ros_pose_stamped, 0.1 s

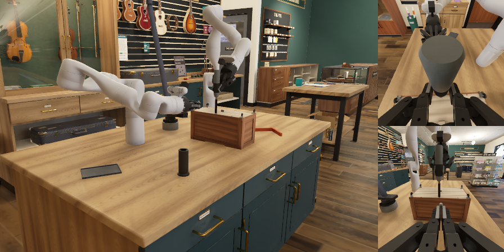R 413 -272 237, -9 99 -12, 100 9 0, 3. L 386 -61 293, -1 -77 -64, -100 0 1, 30. Camera 1226 -1304 464, -62 75 -24, 77 64 1
right_pose: {position: {x: 0.4134, y: -0.2722, z: 0.2367}, orientation: {x: -0.503, y: -0.555, z: -0.447, w: 0.489}}
right_gripper: {position: 0.0027}
left_pose: {position: {x: 0.3862, y: -0.0606, z: 0.2931}, orientation: {x: 0.639, y: -0.640, z: 0.299, w: 0.304}}
left_gripper: {position: 0.0300}

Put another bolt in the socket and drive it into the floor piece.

right_pose: {position: {x: 0.4135, y: -0.2567, z: 0.2404}, orientation: {x: -0.500, y: -0.549, z: -0.451, w: 0.495}}
right_gripper: {position: 0.0035}
left_pose: {position: {x: 0.3862, y: -0.0607, z: 0.2932}, orientation: {x: 0.640, y: -0.642, z: 0.295, w: 0.302}}
left_gripper: {position: 0.0000}
